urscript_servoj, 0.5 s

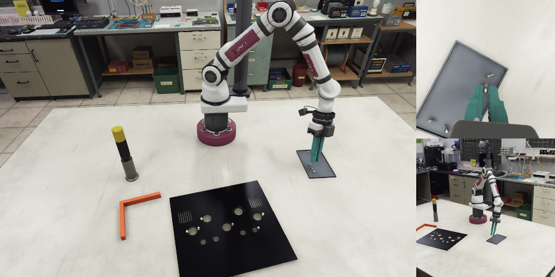R joints -65 39 108 -39 38 54, 230 342 51, 26 -5 -96, 40 -90 15, 6. Camera 883 -28 675, -78 -1 -62, 2 100 -3
servoj([-1.1325, 0.6838, 1.8788, -0.6760, 0.6552, 0.9500])
rq_move(235)

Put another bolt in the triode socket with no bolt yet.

servoj([-1.0443, 0.6852, 1.9072, -1.0109, 0.9371, 0.3682])
rq_move(255)
